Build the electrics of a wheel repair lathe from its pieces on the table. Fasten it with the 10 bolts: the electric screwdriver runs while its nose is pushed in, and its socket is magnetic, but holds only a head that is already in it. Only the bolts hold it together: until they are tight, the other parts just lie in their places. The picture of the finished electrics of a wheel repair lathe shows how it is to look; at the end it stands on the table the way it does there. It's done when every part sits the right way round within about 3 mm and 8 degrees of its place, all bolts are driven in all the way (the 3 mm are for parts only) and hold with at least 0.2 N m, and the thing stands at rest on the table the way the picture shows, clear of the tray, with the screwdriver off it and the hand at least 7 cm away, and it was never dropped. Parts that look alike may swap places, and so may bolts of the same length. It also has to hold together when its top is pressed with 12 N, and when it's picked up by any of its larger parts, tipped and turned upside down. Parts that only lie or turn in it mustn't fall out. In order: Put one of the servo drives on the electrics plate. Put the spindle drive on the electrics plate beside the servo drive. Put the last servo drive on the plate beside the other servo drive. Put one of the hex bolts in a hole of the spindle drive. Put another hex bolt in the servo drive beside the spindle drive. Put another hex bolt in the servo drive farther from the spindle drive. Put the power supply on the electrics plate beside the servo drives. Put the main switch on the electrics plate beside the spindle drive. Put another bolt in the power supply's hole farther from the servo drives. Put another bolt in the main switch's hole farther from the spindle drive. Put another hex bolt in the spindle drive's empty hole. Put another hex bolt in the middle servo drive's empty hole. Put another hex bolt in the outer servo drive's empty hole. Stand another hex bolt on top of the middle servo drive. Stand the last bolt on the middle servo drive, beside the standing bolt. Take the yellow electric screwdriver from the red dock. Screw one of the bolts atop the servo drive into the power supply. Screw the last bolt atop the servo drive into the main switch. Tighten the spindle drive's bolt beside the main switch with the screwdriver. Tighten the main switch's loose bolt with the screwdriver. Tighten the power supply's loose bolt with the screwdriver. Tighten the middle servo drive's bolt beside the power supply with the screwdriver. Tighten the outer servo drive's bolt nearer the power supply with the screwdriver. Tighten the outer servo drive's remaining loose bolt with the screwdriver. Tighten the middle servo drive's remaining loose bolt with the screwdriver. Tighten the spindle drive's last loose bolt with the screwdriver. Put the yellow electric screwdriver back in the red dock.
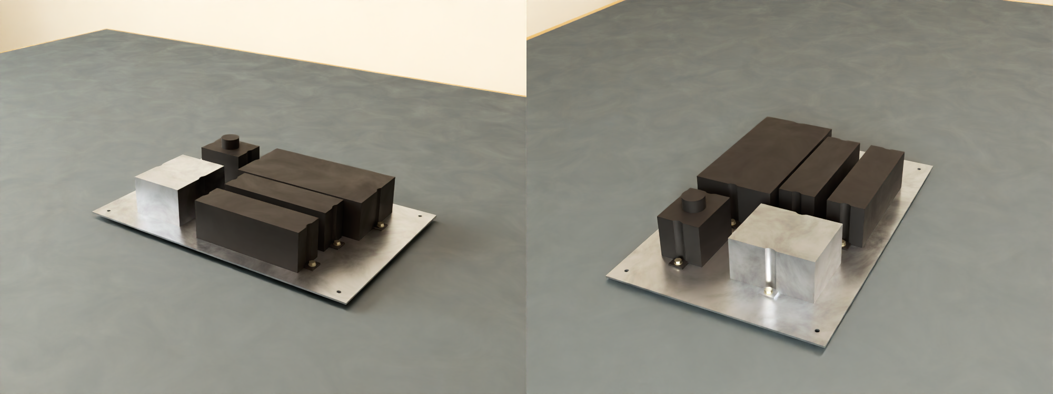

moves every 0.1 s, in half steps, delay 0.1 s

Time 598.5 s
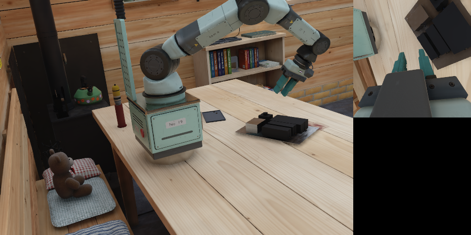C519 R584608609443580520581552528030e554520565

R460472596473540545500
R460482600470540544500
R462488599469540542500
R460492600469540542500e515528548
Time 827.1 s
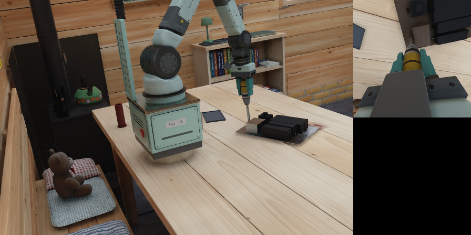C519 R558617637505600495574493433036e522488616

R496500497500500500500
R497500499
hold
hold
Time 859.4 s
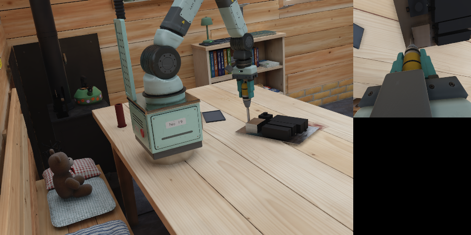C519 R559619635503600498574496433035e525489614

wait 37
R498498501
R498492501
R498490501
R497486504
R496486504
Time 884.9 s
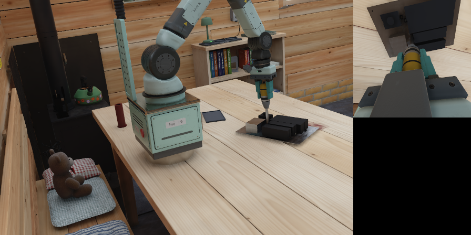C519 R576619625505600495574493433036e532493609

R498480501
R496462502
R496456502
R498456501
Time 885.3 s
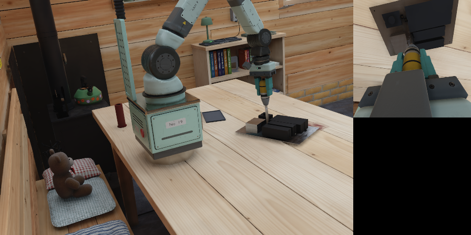C519 R576616625505600495574493433036e529490608

R496462497
R488470490
R479476479
R472480471
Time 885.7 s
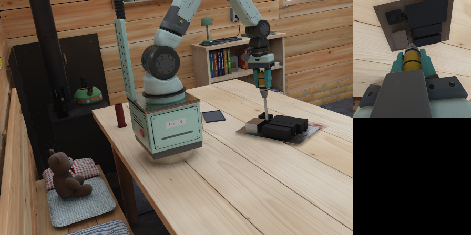C519 R574606625505600495574493433036e524485605

R474490470
R479502477
R487504487
R495502494498500501500
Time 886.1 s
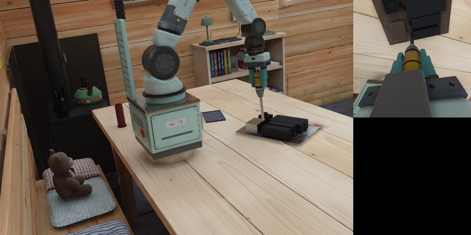C519 R569604619505600495574493433036e519482602

hold
hold
hold
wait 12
R496504502
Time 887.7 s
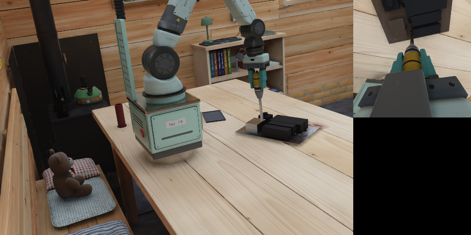C519 R568605618505600495574493433036e519482602

R494512501
R496522497
R500530496
R501534497
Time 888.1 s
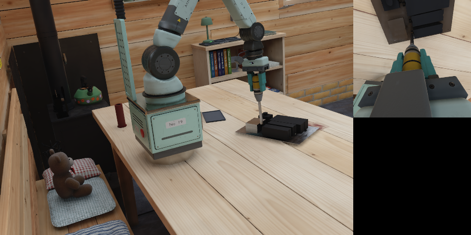C519 R568609618505600495574493433036e521483603

R501536497
R501526497
R502514499
R502506499
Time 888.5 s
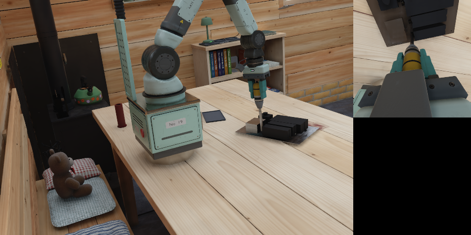C519 R568616617505600495574493433036e526487605

hold
hold
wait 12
R500500500502500499500
R501502502
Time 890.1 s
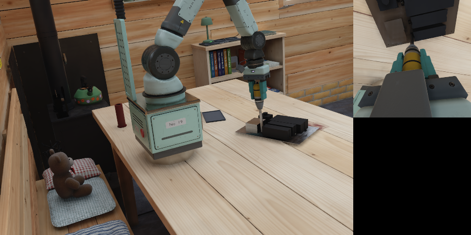C519 R568616617505600495574493433036e527487605

R501502502502500499500
hold
R500500500
hold
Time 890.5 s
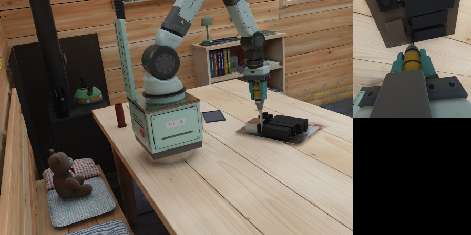C519 R568617617506600496574493433036e527488605

R500502500
hold
R502500499
hold
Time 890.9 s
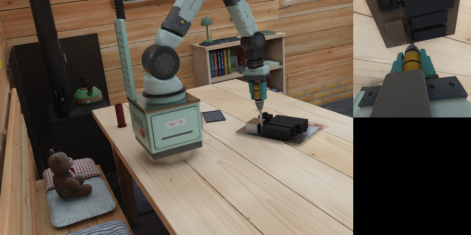C519 R568617617506600496574493433036e527488605

hold
hold
hold
R502500499
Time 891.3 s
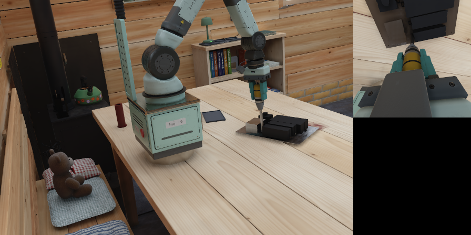C519 R568617617505600496574493433036e527488605

hold
hold
hold
hold
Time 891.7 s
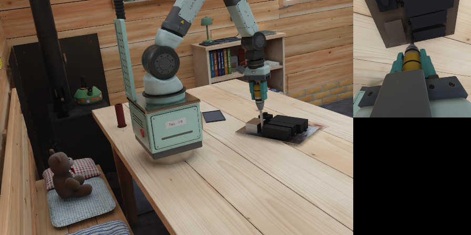C519 R569617617505600496574493433036e528488605

hold
hold
hold
hold
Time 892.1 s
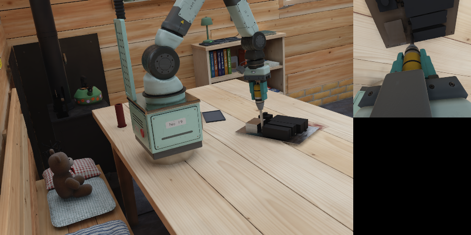C519 R569617617505600496574493433036e528488605

hold
hold
hold
hold
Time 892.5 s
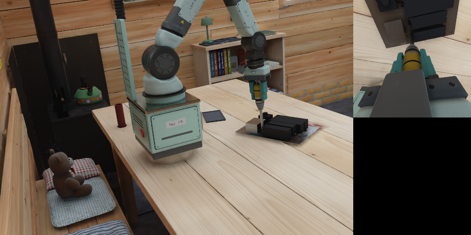C519 R569617617505600496574493433036e528488605

hold
hold
R501504502
R501508502
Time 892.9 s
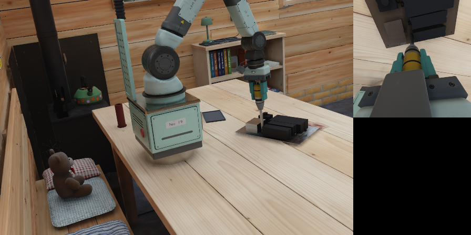C519 R569617617505600496574493433036e528488605

R500512500
R502512499
R500510500
hold
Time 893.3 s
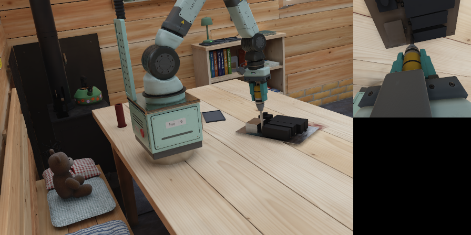C519 R569618617505600495574493433035e528488605

hold
R500506500
hold
hold
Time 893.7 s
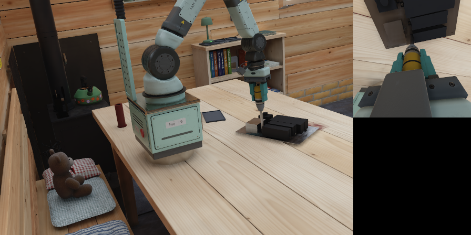C519 R569618617505600495574493433035e529489605

hold
hold
hold
hold
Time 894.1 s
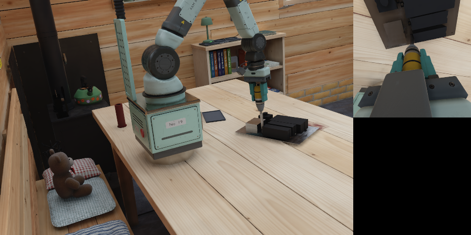C519 R569618617505600495574493433035e529489605

hold
hold
hold
hold
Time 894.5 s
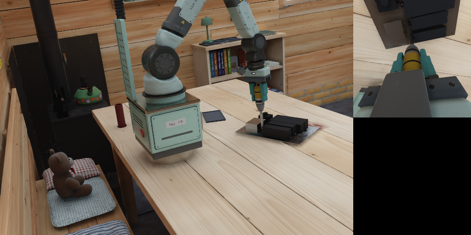C519 R569618617505600495574493433035e529489605

hold
R500506500
hold
R500506500
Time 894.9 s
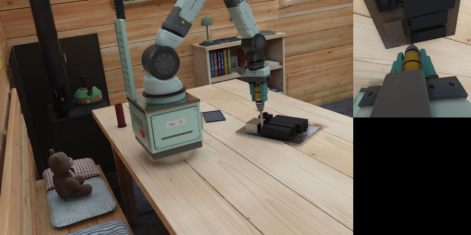C519 R569619617505600495574493433035e529489605

hold
hold
R501506497
hold
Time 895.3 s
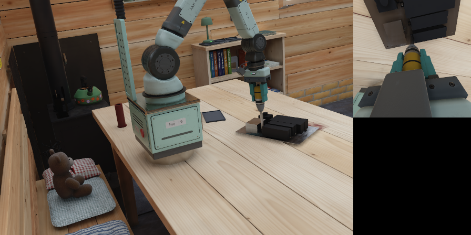C519 R569619617505600495574493433035e529489606

R500506500
hold
hold
hold
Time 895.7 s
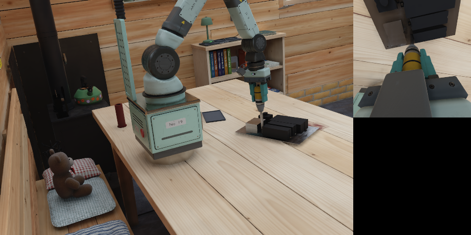C519 R569619617505600495574493433035e529489605

hold
hold
hold
R499506498
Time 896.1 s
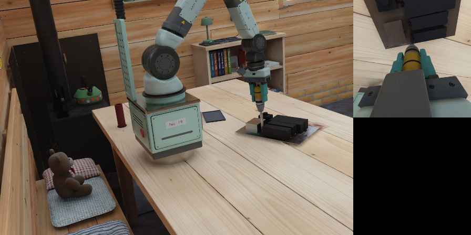C519 R569619617505600495574493433035e529489606

hold
R500506500
hold
hold
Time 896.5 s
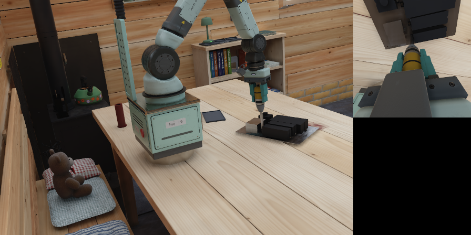C519 R569619617505600495574493433035e529489605

hold
hold
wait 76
R500500500
R501496502
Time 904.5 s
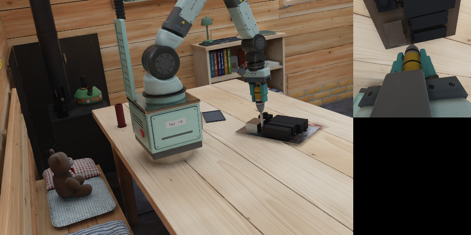C519 R569619617505600495574493433035e529489606

R501492502
R500488500
R500470500
R498456501
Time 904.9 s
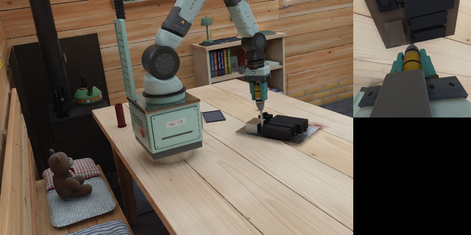C519 R569617617505600496574493433035e528488605

R498454501
R501460497
R514472484501500502500
R530482471502500504500
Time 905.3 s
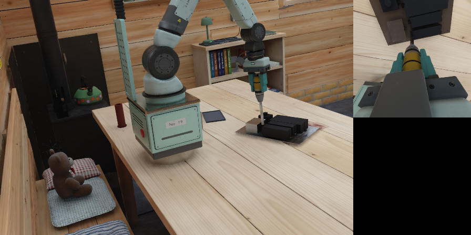C519 R569608617505600496574493433035e522483602

R549486455505500506500
R565486441506500508500
R570490438506500508500
R569494441506500508500
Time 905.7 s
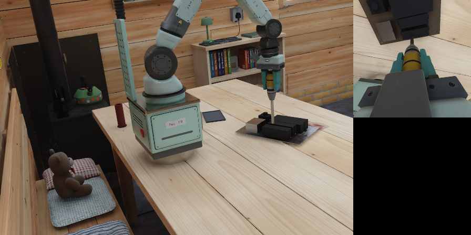C519 R581605606500600500574500433035e526485594

R562496449505500506500
R551498459504500504500
R539502467
R527506478501500502500
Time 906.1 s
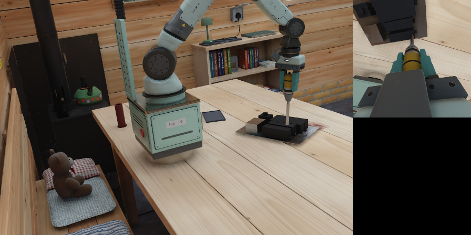C519 R593604596495600504574506433035e535491585

R513506489
hold
hold
hold
hold
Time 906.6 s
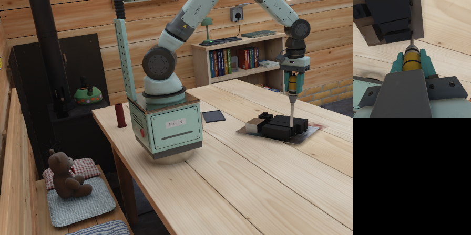C519 R596606594495600504574507433035e538494584

hold
R502498499
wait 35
R496502497
R493508495
R494518496
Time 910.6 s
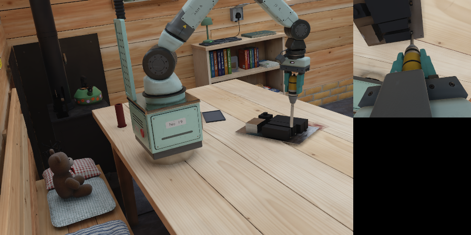C519 R595606593495600504574507433035e538494584

R496528500
R497532504
R499534503
R498528501
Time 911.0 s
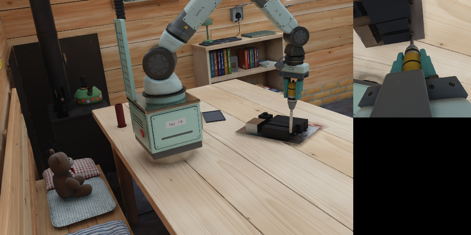C519 R595613593495600504574507433035e540496584

R498516501
R500506500
R500502500
hold
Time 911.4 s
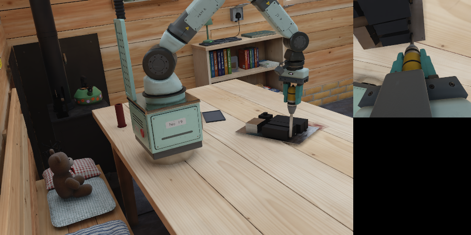C519 R595616593495600504574507433035e542498584

hold
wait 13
R500498500502500499500
R502496499503500501500
R502500499503500501500
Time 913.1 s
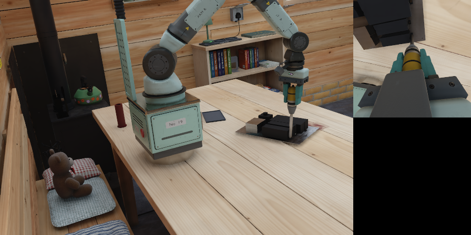C519 R595616593495600504574507433035e542498583

R500506500
R500506500
R502502499
R502500499
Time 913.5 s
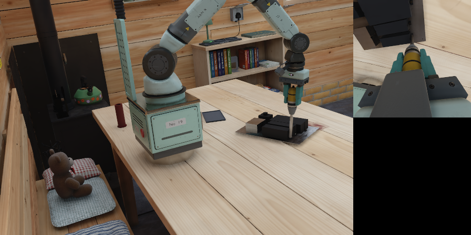C519 R595617593495600506574508433035e543499583

R502500499
R502502499
R500506500
R500510500
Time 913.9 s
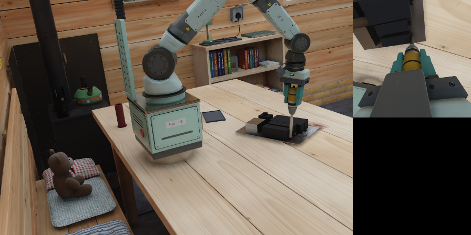C519 R595617593494600506574508433035e543499582

R500512500
hold
R500508500
hold
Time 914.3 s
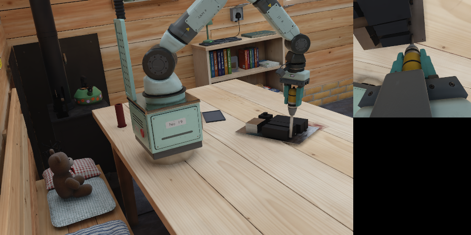C519 R595618593494600506574508433035e543500582

hold
hold
hold
hold
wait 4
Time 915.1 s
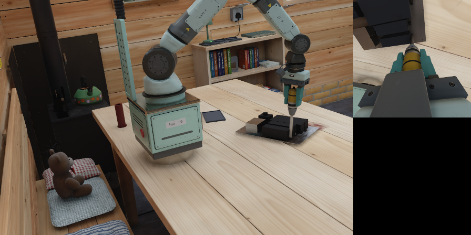C519 R595618593494600506574508433035e543500582

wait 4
R502508499
hold
R502506499
R504506498
hold
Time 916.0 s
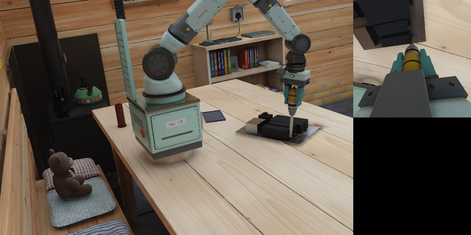C519 R595618593494600506574509433035e544500582

R504508500
hold
hold
hold
